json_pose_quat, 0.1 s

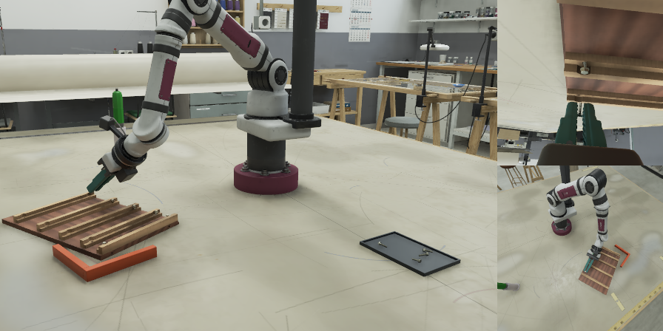R 430 -32 46, 39 -67 -63, 86 50 -1, 6. Camera 574 1058 379, -43 -87 -26, -90 44 0
{"arm": {"position": [0.430, -0.032, 0.046], "rotation": [0.373, 0.448, 0.783, -0.217], "gripper": 0.006}}

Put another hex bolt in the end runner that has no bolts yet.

{"arm": {"position": [0.429, -0.033, 0.038], "rotation": [0.377, 0.449, 0.781, -0.217], "gripper": 0.000}}
